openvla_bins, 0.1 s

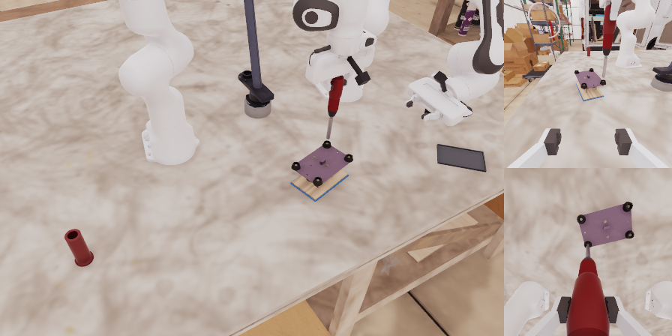R 236 -235 1162, 0 72 69, -88 34 -34, 37. L 514 -180 1291, -90 41 -17, -41 -63 65, 60. Camera 1705, 0 -72 -70

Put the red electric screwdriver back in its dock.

128 128 128 128 128 128 87 128 128 128 128 128 128 192
